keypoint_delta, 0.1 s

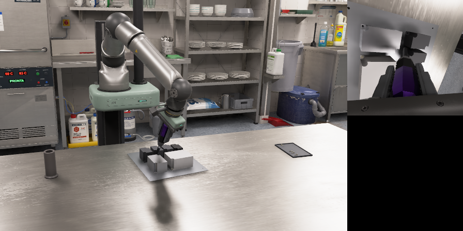R -31 462 1270, -26 89 38, -60 -46 65, 33. Base. Camera 595, 0 29 96, 100 -2 0

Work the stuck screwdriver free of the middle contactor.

R500500500479485523518515479 B500500500
